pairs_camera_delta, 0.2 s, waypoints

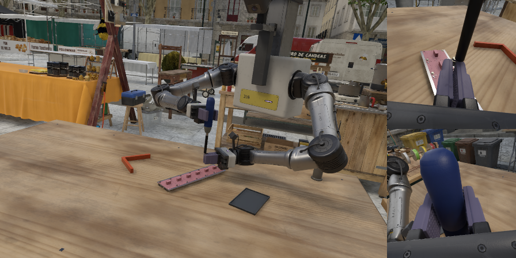R 63 -52 1023, 49 27 -83, -87 6 -50, 31. L 54 117 1078, -94 2 -34, -33 -29 90, 3. Base. Camera 501, 9 -96 -28

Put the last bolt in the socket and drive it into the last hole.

R: position x=+0 y=-5 z=-1 rotation rx=+0.3 ry=+0.2 rz=-0.2 grip=-31 | L: position x=+0 y=-2 z=-1 rotation rx=+0.0 ry=-0.1 rz=+0.2 grip=+3 | base forward=+0 left=+0 turn_left=+0.0
